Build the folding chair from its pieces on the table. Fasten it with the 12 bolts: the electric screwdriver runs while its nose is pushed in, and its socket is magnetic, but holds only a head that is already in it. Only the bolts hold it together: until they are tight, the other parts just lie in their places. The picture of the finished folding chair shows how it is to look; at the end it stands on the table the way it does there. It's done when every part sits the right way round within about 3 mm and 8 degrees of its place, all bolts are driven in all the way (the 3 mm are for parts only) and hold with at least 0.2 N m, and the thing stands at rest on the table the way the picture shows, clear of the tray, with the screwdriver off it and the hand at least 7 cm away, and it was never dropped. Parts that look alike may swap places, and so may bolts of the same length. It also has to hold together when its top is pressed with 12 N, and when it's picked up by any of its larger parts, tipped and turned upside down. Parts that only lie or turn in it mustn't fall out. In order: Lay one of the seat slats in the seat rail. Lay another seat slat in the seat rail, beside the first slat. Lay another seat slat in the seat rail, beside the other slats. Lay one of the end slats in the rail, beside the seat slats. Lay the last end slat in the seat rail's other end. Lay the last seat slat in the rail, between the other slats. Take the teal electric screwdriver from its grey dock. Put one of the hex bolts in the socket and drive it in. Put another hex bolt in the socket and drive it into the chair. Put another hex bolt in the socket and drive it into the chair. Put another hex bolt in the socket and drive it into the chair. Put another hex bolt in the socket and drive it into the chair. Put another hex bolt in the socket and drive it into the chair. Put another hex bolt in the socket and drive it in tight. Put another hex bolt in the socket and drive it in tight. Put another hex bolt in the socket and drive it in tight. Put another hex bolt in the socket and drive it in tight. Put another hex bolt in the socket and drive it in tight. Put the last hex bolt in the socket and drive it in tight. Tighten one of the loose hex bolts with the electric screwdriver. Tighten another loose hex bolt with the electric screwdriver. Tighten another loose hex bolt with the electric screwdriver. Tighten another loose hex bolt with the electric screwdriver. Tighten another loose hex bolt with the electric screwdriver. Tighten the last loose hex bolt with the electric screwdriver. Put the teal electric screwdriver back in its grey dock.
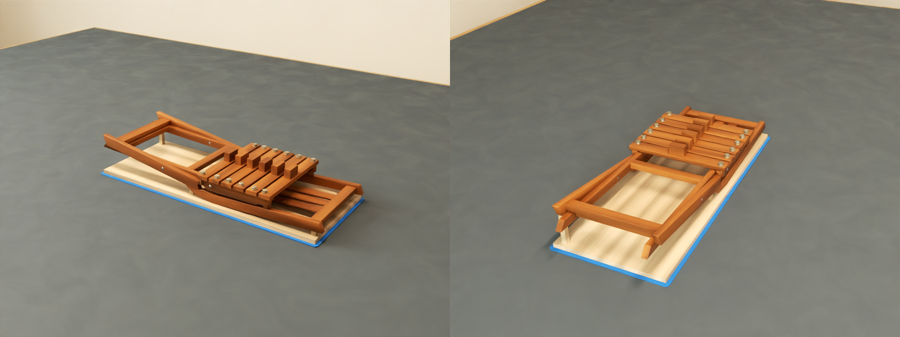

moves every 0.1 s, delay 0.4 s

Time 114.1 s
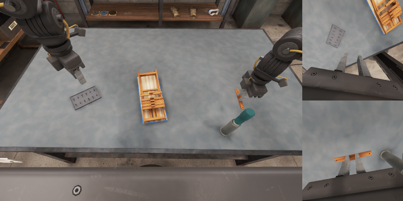C558 R604648346501600500502500400017e636555304 L436606340500600500573500432030e385517313 E500558

R441501505500473500500
R442498504501473501500
R442498504500473501500e456496524
R441498503500472500500
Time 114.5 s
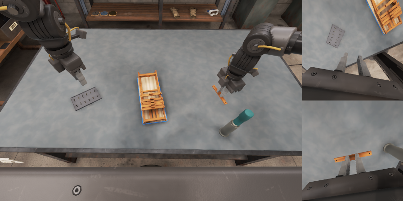C558 R581650353500600500538500408017e620557317 L436609340500600500573500432030e385519314 E500558

R441499502500472500500
R441498500500472500500
R440498500500473501500
R440498501501473501500
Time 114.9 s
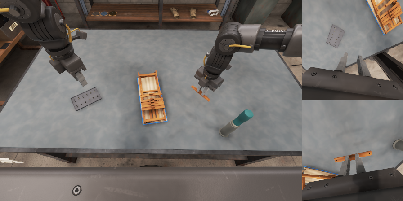C558 R558649355500600500569500428017e603555327 L436608340500600500573500432030e385518314 E500558

R439499501501473501500
R440502500500472500500
R442507501500473500500e440499502
R447511502500475500500
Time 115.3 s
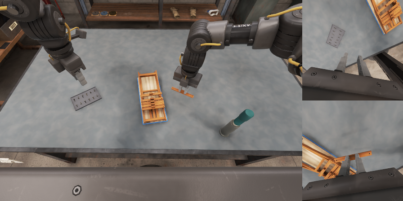C558 R535648355500600500591500458017e583555333 L436608340500600500573500432030e385518314 E500558

R459512502501479501500
R472513500501485501500
R486513499501492501500
R495512498500497500500
